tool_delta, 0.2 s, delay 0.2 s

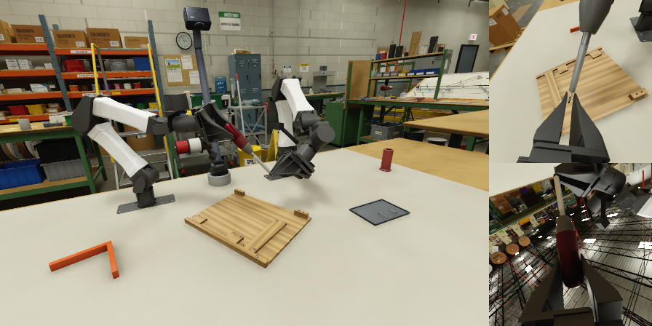R -40 136 657, 90 -9 -43, 40 -23 89, 35. L 78 259 645, -66 55 -51, -34 39 86, 11. Camera 1161, -2 33 94, 100 5 0

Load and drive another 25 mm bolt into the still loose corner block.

R498500501501502499490 L492494487500497503513
